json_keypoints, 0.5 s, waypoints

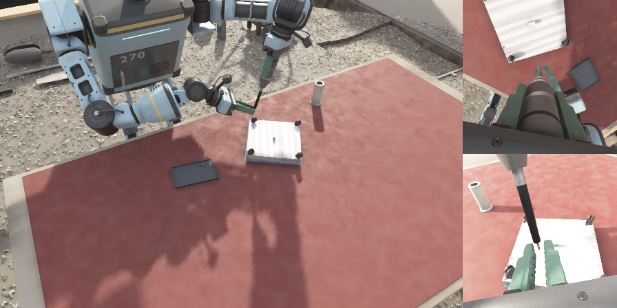R 503 231 140, 36 82 -45, 93 -34 13, 13. L 506 288 276, 0 -30 -95, 49 -83 26, 36. Base. Camera 1362 -310 909, -63 34 -70, 47 88 1
{"right": {"points": [459.9, 133.0, 194.1, 487.3, 236.7, 137.9, 517.8, 225.7, 142.0]}, "left": {"points": [506.0, 323.9, 390.2, 520.3, 264.5, 283.1, 492.7, 311.5, 268.3]}, "base": [0.0, 0.0, 0.000]}

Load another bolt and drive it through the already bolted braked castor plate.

{"right": {"points": [454.5, 83.5, 211.5, 481.0, 180.9, 144.7, 508.5, 165.7, 141.0]}, "left": {"points": [560.3, 326.6, 393.9, 566.4, 290.4, 279.2, 556.2, 307.9, 275.0]}, "base": [0.1, 0.1, 0.000]}
